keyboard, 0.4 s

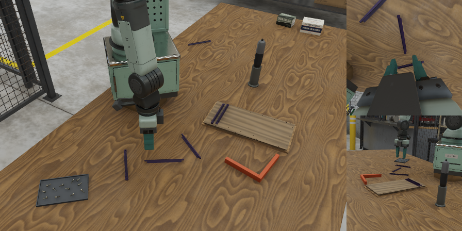R -70 710 720, -1 100 0, 7 0 -100, 43. Camera 809, 1 65 76, 100 -1 0

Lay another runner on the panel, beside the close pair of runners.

> d52 f17 w4 e1 x15
